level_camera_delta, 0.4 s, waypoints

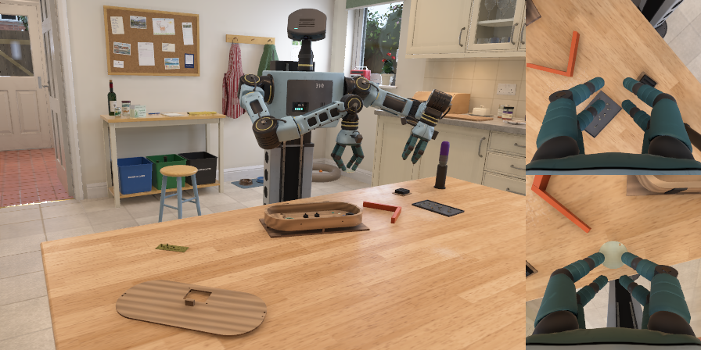R 307 324 1425, 0 100 0, -97 0 -23, 21, tips 19 -19 130, 19 18 130, -19 16 129, -19 -16 129. L 548 296 1474, -33 94 8, 25 0 97, 24, tips 18 20 131, 19 -20 131, -19 -20 131, -19 20 131. Base. Camera 1228, 1 25 97, 100 -2 0

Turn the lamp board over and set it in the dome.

R482502480499454499498t500501500i500499500m500499500r500501500 L500500500500500500501i500499500m500500500r500500500 B500500500
